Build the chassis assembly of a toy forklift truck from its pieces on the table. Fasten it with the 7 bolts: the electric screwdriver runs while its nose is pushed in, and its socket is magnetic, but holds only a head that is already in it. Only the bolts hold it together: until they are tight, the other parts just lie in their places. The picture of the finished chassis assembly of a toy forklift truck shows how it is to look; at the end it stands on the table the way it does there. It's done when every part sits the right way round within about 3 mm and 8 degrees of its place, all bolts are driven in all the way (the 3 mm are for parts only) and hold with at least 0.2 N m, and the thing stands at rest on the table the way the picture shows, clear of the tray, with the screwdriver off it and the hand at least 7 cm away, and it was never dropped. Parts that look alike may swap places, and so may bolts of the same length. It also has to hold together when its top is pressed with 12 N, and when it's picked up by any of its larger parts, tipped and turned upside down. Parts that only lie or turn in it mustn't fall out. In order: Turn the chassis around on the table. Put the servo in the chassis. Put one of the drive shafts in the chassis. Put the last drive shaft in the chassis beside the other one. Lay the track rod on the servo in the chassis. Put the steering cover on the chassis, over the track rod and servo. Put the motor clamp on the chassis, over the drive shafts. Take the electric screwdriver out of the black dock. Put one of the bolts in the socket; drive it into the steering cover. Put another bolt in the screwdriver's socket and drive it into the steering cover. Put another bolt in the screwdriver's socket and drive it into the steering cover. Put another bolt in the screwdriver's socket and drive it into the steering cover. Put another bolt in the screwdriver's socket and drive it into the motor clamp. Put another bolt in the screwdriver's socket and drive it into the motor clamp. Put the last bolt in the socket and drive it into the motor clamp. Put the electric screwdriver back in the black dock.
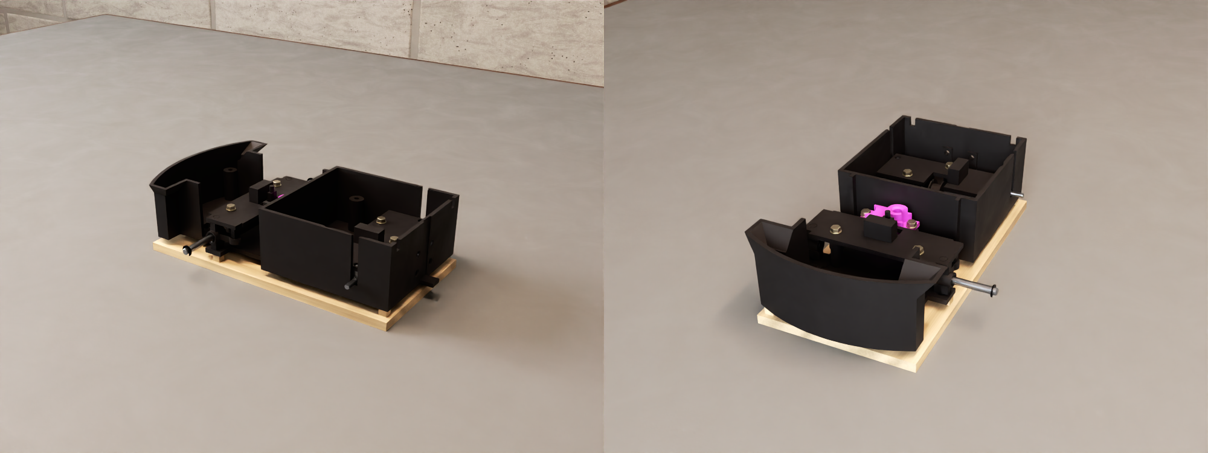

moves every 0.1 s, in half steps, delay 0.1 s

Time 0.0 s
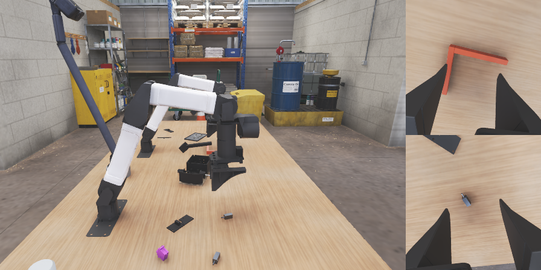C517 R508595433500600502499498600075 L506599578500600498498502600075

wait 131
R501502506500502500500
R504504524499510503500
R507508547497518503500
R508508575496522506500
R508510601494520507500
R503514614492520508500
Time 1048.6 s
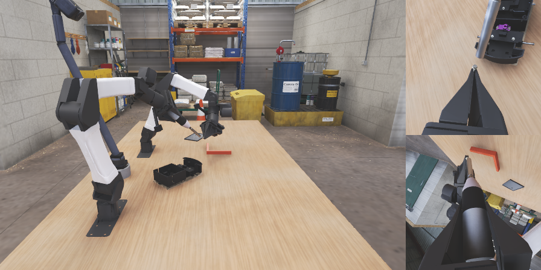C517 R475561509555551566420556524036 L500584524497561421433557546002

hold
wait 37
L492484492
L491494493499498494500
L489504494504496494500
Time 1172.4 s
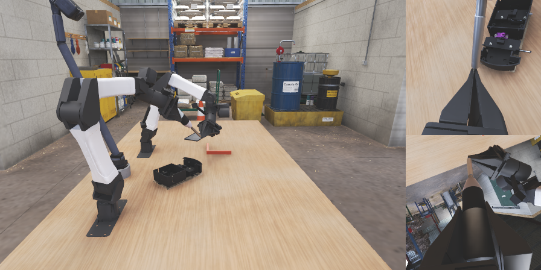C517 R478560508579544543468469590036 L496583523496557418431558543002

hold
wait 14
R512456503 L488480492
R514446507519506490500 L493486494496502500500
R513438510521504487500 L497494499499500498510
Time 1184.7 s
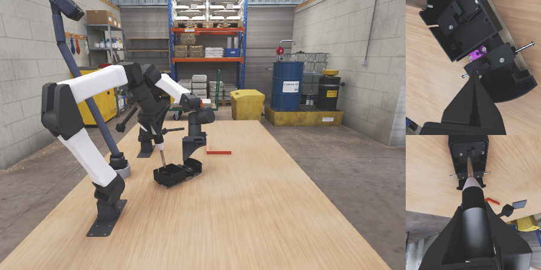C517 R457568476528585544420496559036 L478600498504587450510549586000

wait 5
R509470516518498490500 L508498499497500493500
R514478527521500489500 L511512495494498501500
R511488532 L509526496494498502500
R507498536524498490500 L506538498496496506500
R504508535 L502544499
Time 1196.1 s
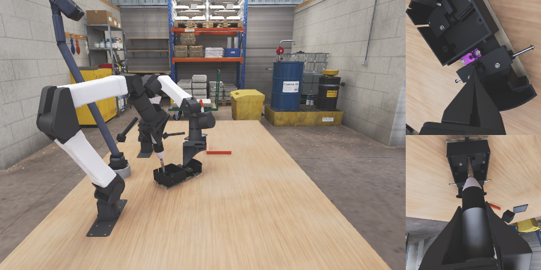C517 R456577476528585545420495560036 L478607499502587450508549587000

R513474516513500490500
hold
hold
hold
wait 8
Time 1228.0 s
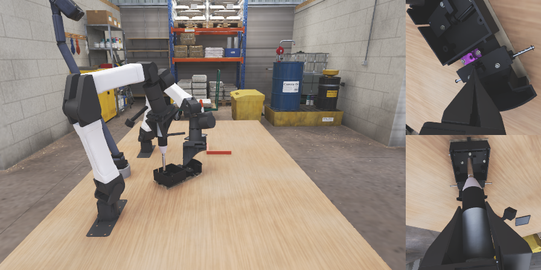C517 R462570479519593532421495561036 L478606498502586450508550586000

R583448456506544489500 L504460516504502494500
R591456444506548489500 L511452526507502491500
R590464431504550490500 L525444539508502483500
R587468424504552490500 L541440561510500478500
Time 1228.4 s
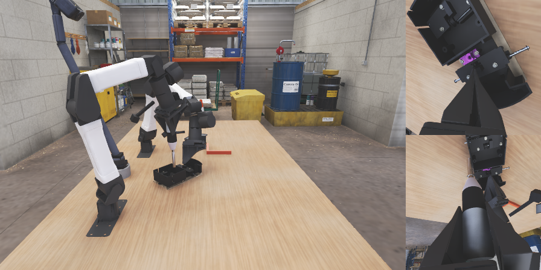C517 R472566473527592530433496574036 L478604500501587451508548587000

R580466423504550490500 L560440590511494476500
R577466421503550488500 L571444611514490472500
R574466419503550488500 L573454626517490473500
R569468412503550486500 L564462631520490476513
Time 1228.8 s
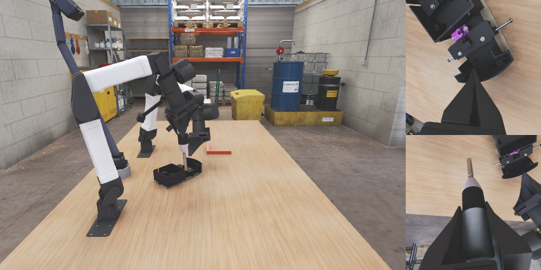C517 R482563461535591523453496588036 L486599510510589455508544589000

R564468405503550486500 L551472635522490480500
R559468399502550484500 L537478632522490484539
R562466395502552480500 L523482621521492487500
R564464390502550475500 L510486606520494491528
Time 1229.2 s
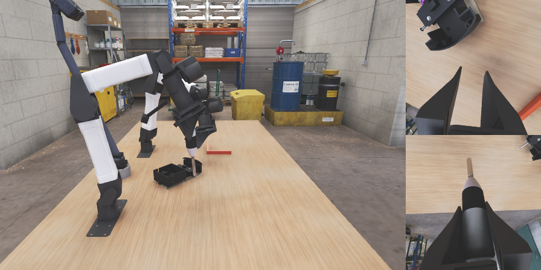C517 R490562447542590514476496597036 L495597528520591463504537593042

R563462388502550473500 L498492592521498493500
R562458385499550472500 L492496588522500495500
R558454382498550470500 L489496598523500497500
R551454380496548471500 L489492613524498496500
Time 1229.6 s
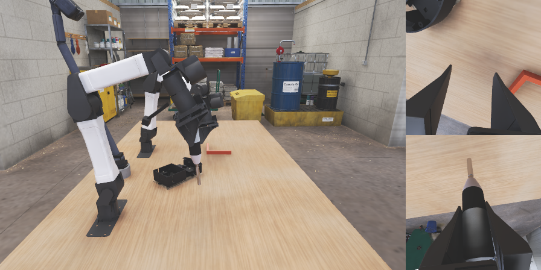C517 R493561430545589503501497600036 L498596540524592470502530595062

R541458376495550472500 L489490633528494495500
R530462372495550474500 L481488645531492496500
R521462371494550475500 L472488649532492497500
R515460367492550475500 L463488648532492499500
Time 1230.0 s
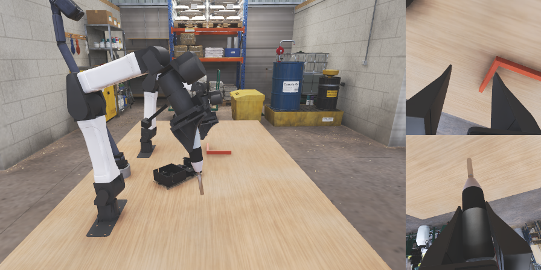C517 R494559413548587490525497597036 L499595557528594480498521598062

R509458368489550474500 L455488650531494502500
R501456369489548474500 L447490646530492505500
R490454369487548475500 L439490639528492505500
R479456368485550476500 L439492622527490506500
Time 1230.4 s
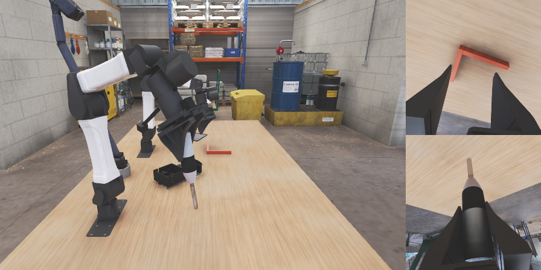C517 R489558394545586476550498587036 L495593580531595495489508599062

R472458366486550478500 L441496597520492507500
R463466368485548480500 L451498569516494506500
R456474371486548482500 L463500542
R449480374487548484500
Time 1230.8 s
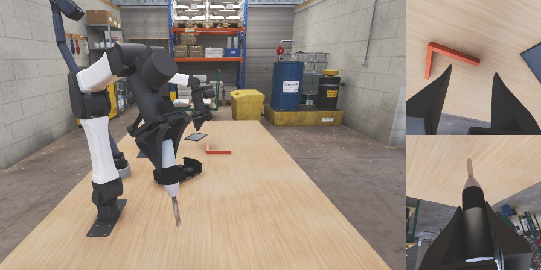C517 R481558379540585466568498574036 L491592592529596503484502599062

R440478380484548483500
R432476386482546484500
R425472390480546483500
R417470396478546483500
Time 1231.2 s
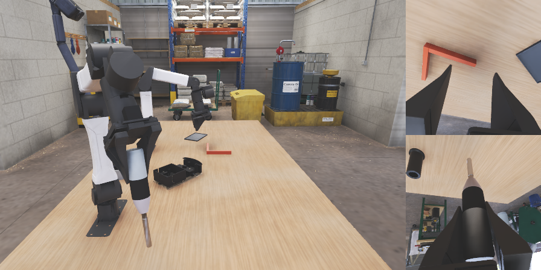C517 R468557365531583455584498555036 L490593593529596504485501599062

R411468403474546485500
R405468410474546485500
R402472418475546487500
R408474426476542489500
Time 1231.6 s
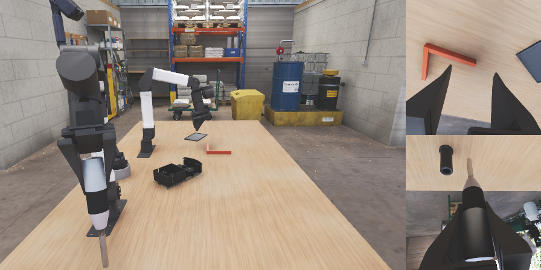C517 R450557353519581445595498530036 L490593593529596504485501599062

R427476440476534489500
R449476452476524490500
R473472462477516492500
hold
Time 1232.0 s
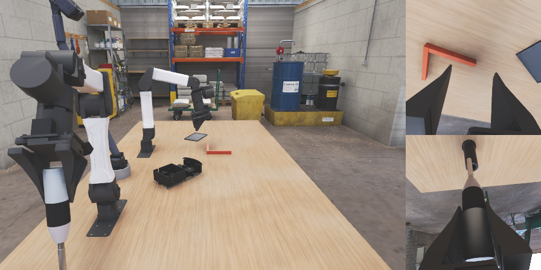C517 R440559349511581442599498516036 L490593593529596504485501599062

hold
R502462473477504492500
hold
hold
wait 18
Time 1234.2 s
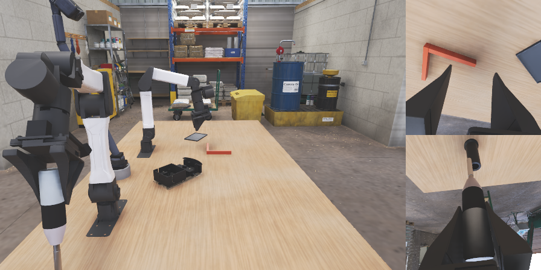C517 R439559348511581442599498515036 L490593593529596504485501599062

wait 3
R504462472
R510460461477500492500
R519456442476496490500
R523456425476494490500
R522458408479494492500
R522466404482494493500
R518472410486494493500
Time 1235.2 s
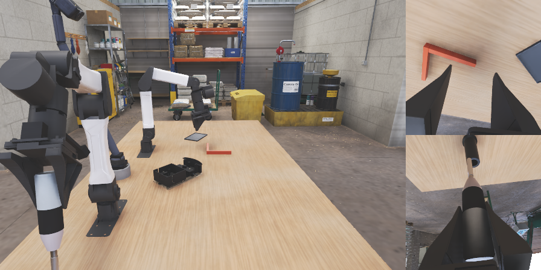C517 R440559343512581442599497516036 L490593593529596504485501599062

R516480424489494494500
R514484435491496495500
R511488450493496494500
R509488459492496497500
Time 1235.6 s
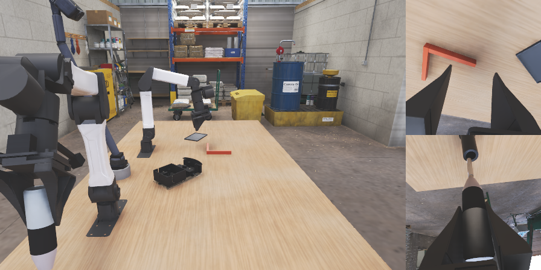C517 R442561334512582444599496517036 L490593593529596504485501599062

R508486468492496497500
R506482473
R507478475490496496500
R506474478
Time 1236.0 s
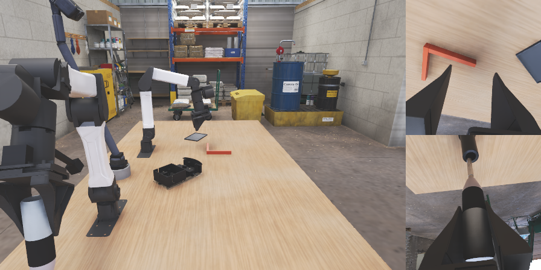C517 R442563333512583446599496517036 L490593593529596504485501599062

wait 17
L482496508
hold
R509468481486496493500
R512462482483496492500
R515460483483496490500
hold
R515460483
